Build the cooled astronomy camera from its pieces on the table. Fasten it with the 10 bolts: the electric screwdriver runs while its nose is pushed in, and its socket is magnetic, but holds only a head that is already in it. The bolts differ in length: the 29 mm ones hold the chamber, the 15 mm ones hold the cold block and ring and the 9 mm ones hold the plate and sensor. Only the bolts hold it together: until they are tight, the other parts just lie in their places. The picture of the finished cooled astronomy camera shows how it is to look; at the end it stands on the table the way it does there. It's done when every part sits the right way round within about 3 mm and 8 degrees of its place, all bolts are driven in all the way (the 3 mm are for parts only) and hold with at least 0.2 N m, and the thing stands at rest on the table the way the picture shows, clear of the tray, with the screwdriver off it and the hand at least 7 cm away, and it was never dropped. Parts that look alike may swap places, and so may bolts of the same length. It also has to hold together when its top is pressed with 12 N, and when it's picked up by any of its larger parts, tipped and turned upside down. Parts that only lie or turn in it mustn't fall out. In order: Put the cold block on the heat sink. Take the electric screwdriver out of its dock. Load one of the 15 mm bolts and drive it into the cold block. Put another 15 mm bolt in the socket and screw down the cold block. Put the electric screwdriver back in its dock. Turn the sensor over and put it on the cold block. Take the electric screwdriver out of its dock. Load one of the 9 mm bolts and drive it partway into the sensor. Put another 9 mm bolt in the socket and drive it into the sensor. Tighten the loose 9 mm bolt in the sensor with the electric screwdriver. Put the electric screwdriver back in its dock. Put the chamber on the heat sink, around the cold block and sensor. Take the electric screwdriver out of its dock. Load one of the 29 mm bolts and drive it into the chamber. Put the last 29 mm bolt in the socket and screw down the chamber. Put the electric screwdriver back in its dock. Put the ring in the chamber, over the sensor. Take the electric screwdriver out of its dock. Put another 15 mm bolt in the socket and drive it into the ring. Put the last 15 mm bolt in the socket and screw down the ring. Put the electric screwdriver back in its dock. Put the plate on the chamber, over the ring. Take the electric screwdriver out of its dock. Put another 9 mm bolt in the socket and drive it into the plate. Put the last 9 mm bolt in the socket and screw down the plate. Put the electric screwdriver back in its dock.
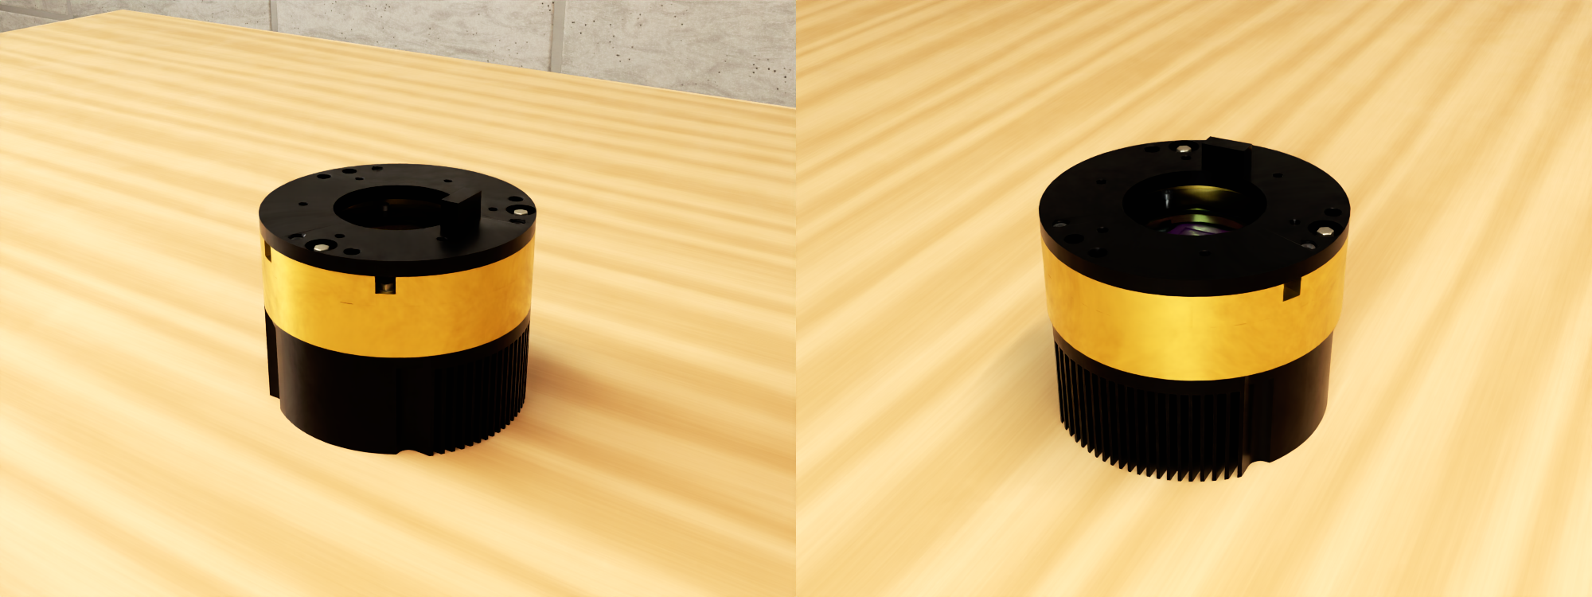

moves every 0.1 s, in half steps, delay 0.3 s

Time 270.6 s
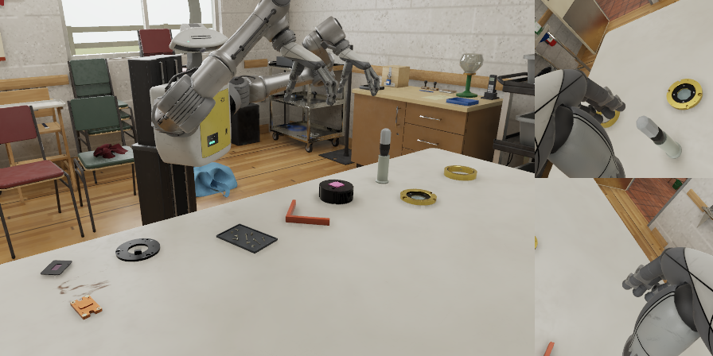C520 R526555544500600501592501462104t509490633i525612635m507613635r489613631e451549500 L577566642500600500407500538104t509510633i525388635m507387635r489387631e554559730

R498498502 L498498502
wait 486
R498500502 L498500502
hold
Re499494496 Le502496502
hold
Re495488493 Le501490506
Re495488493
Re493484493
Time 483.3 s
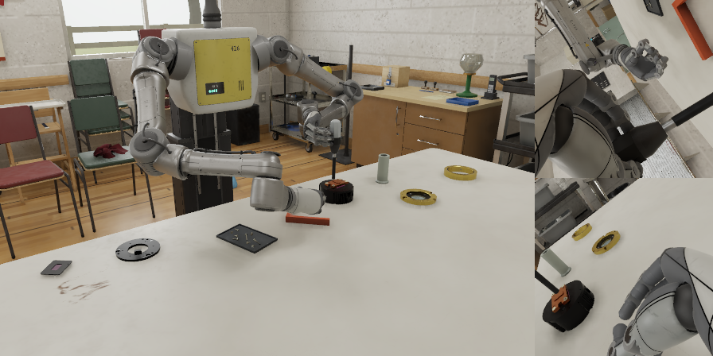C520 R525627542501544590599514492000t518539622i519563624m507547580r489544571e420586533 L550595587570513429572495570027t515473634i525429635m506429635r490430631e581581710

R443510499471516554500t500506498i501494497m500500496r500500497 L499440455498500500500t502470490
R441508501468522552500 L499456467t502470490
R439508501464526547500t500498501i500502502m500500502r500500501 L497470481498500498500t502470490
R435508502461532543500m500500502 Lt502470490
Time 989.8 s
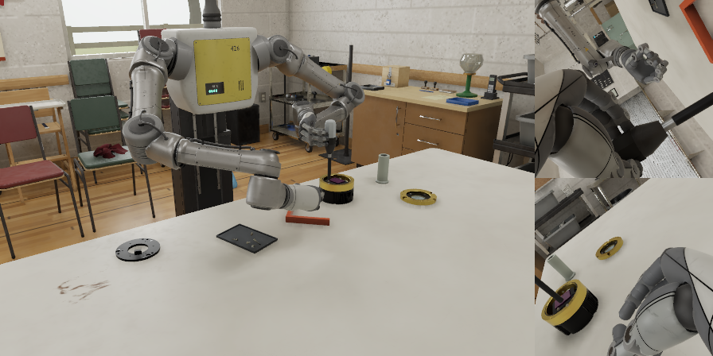C520 R524623540503542591599510492000t518539623i519563624m507547580r489544571e419576526 L546595586570510429571497570027t515471634i525428635m507427635r489428631e581583707

Lt496470489
Lt496470489
Lt496470490
Lt496470490
Lt496470490
Lt496470489
R496498499498500498500 L498494500t496470489r499505499
R487502492490496496500 L499484492t496470489
R476508482481488493500t500501500i500499500e501488494 L503470480t496470490m500508497
R462516470469480489500 L507454467t496470490
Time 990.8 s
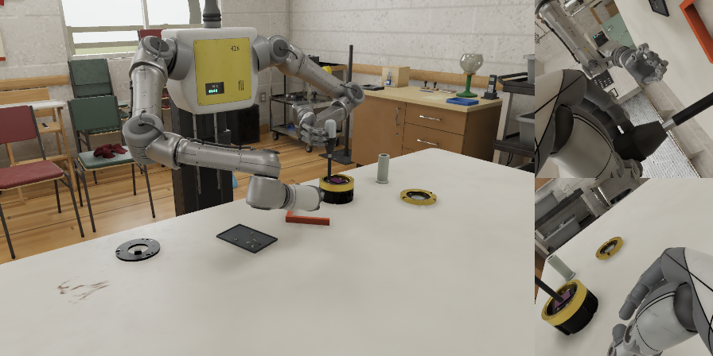C520 R524623540503542591599510492000t518539623i519563624m507547580r489544571e419576526 L546595586570510429571497570027t515471634i525428635m507427635r489428631e581583707

R452522460460472484500 L512442459t496470490
R441526452452466482500 L513438455t496470489e532468440
R433530447446460482500 L513442457t496470489
R431532447448456482500e485480490 L507456469t496470489
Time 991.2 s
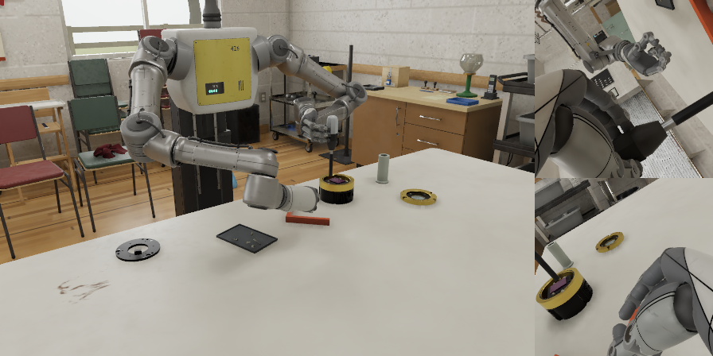C520 R519626536498554584600505499000t518540623i519562624m507547580r489544571e417574525 L547589582570510429571497570027t515471634i525428635m507427635r488428631e583581702

R433532449450454484500 L503472482t496470489
R438530454455456487500 L501486494t496470489
R446528459463462488500 Lt496470490
R460522472473472492500 Lt496470490
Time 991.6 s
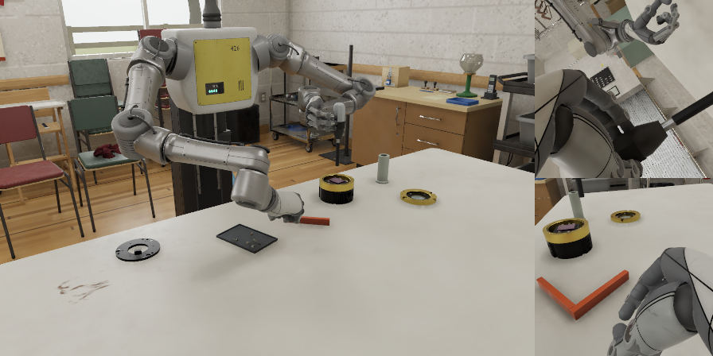C520 R506634524488581557596495527000t518540623i519562624m507547580r489544571e413571523 L550579573570511430571497570027t515471634i525428635m507427635r488428631e589576691

R476512484483482495500 Lt496470489
R489504494 Lt496470489
Lt496470489
Lt496470489
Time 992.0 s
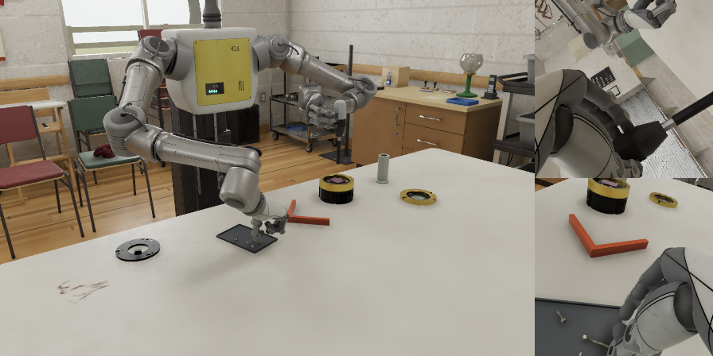C520 R494641513484595527584498554000t518540623i519562624m507547580r489544571e408569522 L551577572570511429571497570027t515471634i525428635m507428635r488428631e589575690

Lt496470489
Lt496470490
Lt496470490r501506498
Lt496470490
Lt496470489
Lt496470489r500505498
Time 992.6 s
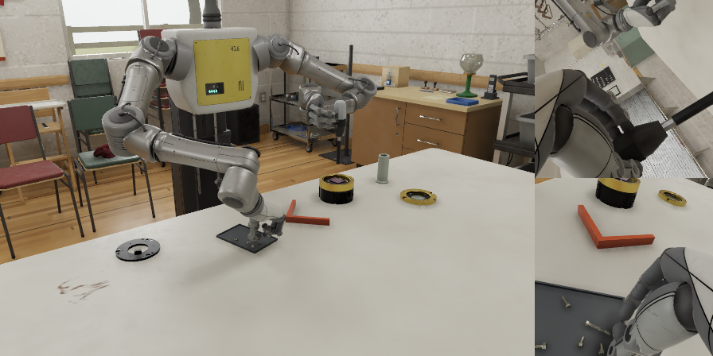C520 R493642513484595525583499556000t518540623i519562624m507547580r489544571e408569522 L551577572570510429571497570027t515471634i525428635m507427635r488428631e589575690

Lt496470489
Lt496470489
Lt496470489r500504499
Lt496470489
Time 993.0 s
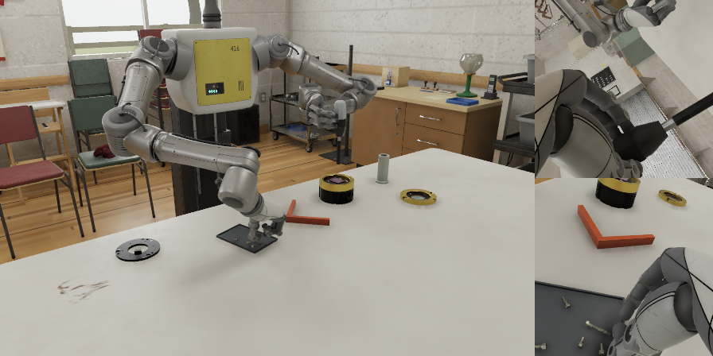C520 R493642513484595525583499556000t518540623i519562624m507547580r489544571e408569522 L551577572570510429571497570027t515471634i525428635m507428635r489428631e589575690

Lt496470489
Lt496470490
Lt496470490
Lt496470489
Lt496470489
Lt496470489
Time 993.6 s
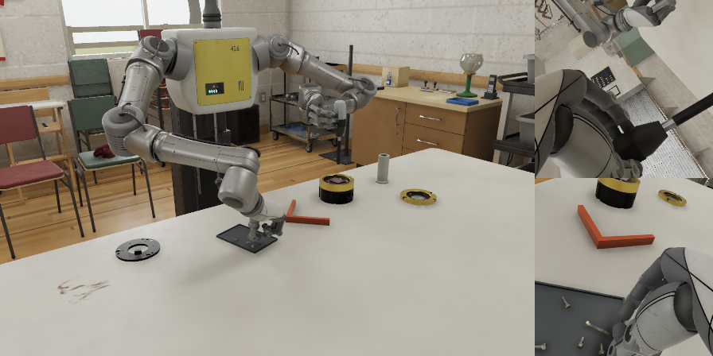C520 R493642513484595525583499556000t518540623i519562624m507547580r489544571e408569522 L551577572570510429571497570027t515471634i525428635m507428635r489428631e589575690

Lt496470489
Lt496470489
Lt496470490
Lt496470490
R497500504i500499500 Lt496470490
R493504509 Lt496470489
R488510514498498502500 Lt496470489
R483514518 Lt496470489
R485518516 Lt496470489
